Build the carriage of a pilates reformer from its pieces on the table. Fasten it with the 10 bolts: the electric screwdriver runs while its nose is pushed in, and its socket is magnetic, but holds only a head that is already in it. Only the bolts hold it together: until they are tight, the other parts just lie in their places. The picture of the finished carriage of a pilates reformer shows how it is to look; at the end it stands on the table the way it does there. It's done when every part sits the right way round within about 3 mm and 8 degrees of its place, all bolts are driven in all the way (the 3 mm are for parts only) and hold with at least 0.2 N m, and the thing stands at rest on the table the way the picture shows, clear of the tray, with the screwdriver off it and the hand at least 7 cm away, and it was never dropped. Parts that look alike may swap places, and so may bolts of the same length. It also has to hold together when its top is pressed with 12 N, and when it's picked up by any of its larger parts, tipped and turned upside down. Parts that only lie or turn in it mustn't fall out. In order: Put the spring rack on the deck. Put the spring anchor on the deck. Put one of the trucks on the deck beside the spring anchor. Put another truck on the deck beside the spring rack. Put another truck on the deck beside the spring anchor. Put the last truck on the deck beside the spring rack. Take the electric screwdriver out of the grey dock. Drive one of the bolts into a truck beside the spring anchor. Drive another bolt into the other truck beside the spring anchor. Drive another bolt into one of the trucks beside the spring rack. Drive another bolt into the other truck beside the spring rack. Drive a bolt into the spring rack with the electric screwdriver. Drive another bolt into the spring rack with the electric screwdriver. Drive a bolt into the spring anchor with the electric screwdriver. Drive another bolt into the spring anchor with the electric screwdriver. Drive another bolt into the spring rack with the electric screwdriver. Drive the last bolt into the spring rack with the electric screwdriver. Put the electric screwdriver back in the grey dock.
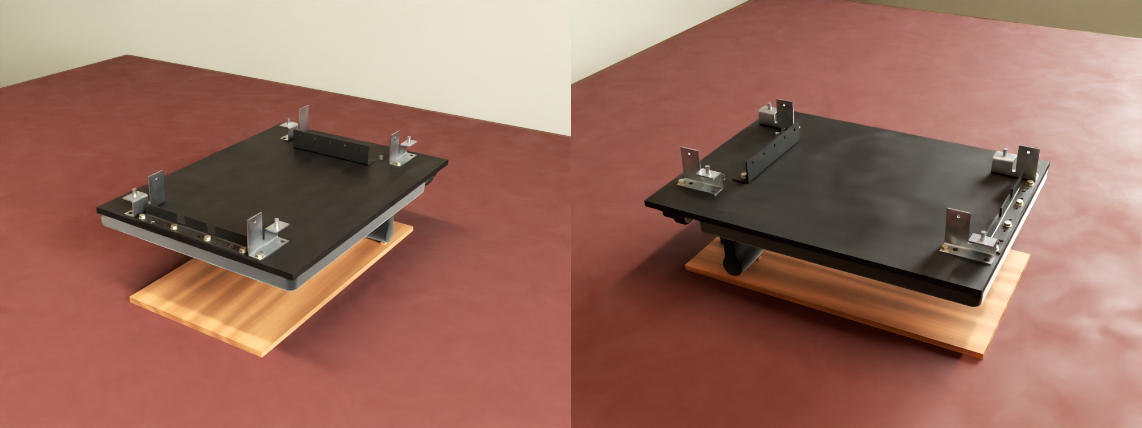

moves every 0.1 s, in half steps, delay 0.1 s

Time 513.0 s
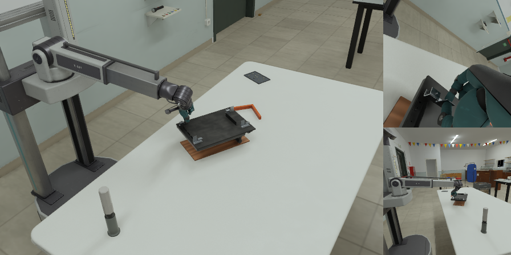C534 R480740618525597502472505596000t518540603i520552603m507533576r492529569l483530561e456686603

hold
hold
R499500498
hold
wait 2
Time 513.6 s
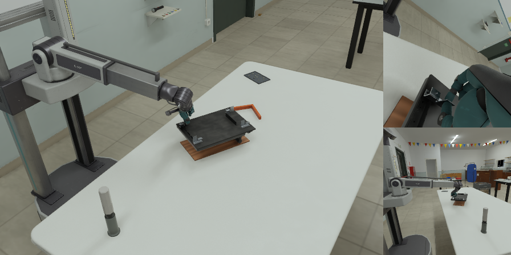C534 R480741619525597502472505596000t518540603i520552603m507533576r492529569l483530561e457687603

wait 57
R500502500
R500504500
R500506500
R502504499
hold
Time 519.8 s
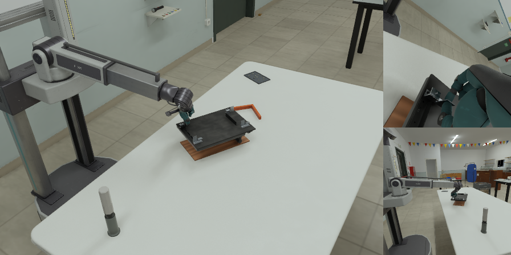C534 R480742619525597502472505596000t518540603i520552602m507533576r492529569l483530561e457688604

hold
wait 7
R500502500
hold
R499500498t501503499i500498499
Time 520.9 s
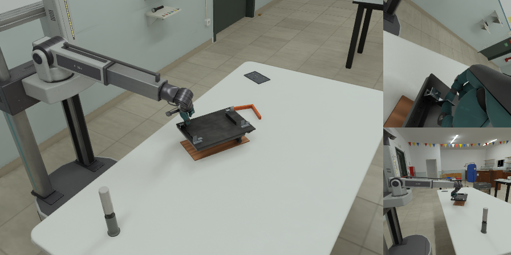C534 R480743619525597502472505596000t518540603i520552602m507533576r492529569l483530561e457688604

hold
hold
Rt501503498
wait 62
Rt500502499i500499499r500500499
Rt500501500i500499500r500500499
Rt500499500i500501500r499500500
Rr499500500
Rt500499500i500501500r500500499
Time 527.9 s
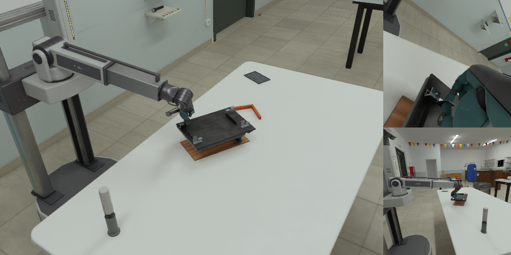C534 R480742619525597502472505596000t518539604i520552603m507533576r492529569l483530561e457688604

Rt500498500i500501501r500500499
Rt500495500i499504501
Rt500491500i498511502m500501505r500501503l500500502
Rt500491501i498512502m500502508l499501505
Rt499490502i498512502m500501503
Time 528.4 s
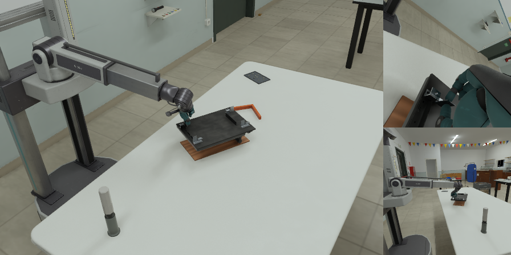C534 R480743619525597502472505596000t518534603i519557604m507533576r492529569l483530561e457688604

Rt499495501m499501503r499501503
Rm499501503r499501503l500501502
Rt500501499i500501500m500501505l500501502
Rt501502499m500501503r500501503l500501502
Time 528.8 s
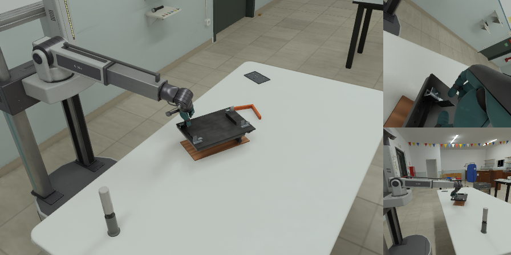C534 R480743619525597502472505596011t517525605i517568606m506535582r491531574l482531566e457688604

Rm500501503l500501502
Rt500501500r500500502l500501502
Rr500500502l501500503
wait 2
Rl500500501
hold
R499494498
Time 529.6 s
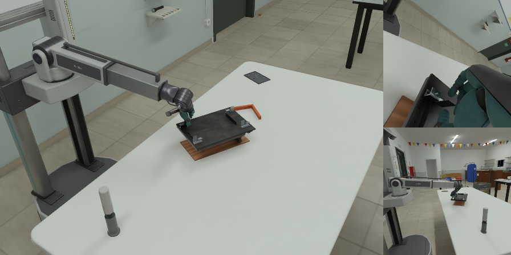C534 R480743619525597502472505596010t517527604i518569606m506536587r491532579l482532570e457688604

R496488498
R494478497
R492470498
R492468498
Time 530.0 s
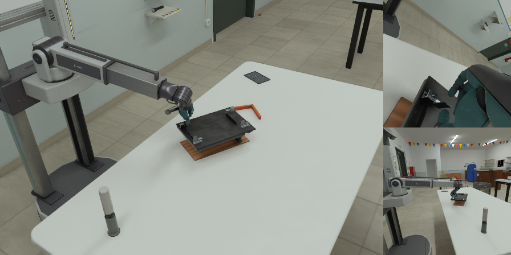C534 R479739619525597502472506596010t517527604i518569606m506536587r491532579l482532570e456686604

R492474498
R495482499
hold
hold
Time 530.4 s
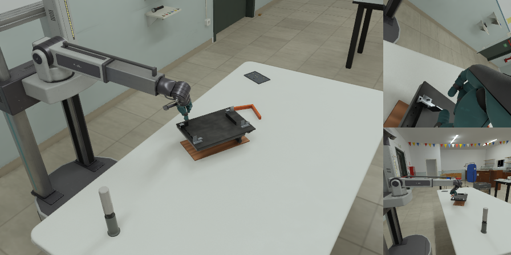C534 R478734619525597502472506596010t517527604i518569606m506536587r491532579l482532570e454681604

hold
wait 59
Rt501498503i499503504m500502503
Rt501489511i499514512m499508515r499503512l500501503
Rt501477516i499525514m498532532r497516532l497511522
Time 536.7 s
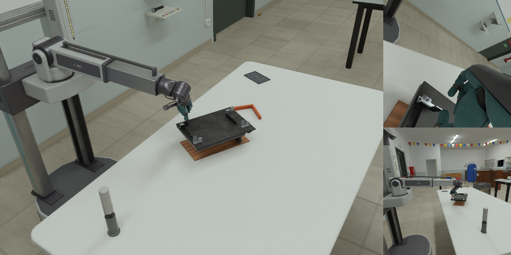C534 R478734619525597502472505596012t518526606i517570608m506537588r491532579l482532570e455681604

Rt497471515i503530509m497552533r496548542l492537534
Rt498474508i504519503m499558521r496563531l490559527
Rt498483502m500536507r498551513l492558509
Ri503504499m500521500r501531499l496534497
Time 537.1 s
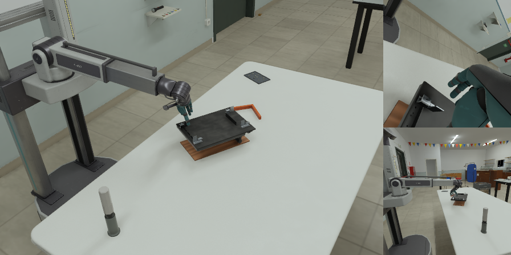C534 R478734619525597502472505596085t516496623i519600620m504591624r487582623l473575606e455681604

Rt499496499m500509499r501516496l500516494
Rl501506497
Ri500501500
Rl500502499
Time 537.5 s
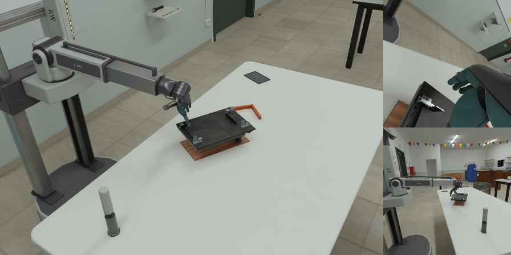C534 R478734619525597502472505596093t515490622i522603619m504604623r488605619l472600599e455681604

hold
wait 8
R497494490499504498500
R492486482496508498500
R485476470491514496500
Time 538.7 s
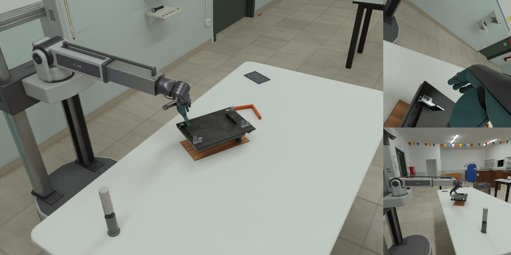C534 R478734618526597501474506596093t515490622i521603619m504605623r488606619l472602598e454681603

R479468456487518494500
R474466443484524493500
R466468434482528492500
R465470432479530491500
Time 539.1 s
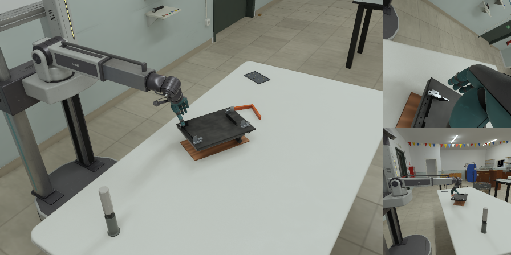C534 R473727608529595487489517598093t515490622i521603619m504605623r488606619l472602598e445674600

R466474429478530490500
R469478430478530490500
R470480432478532490500
R470484432478532490500
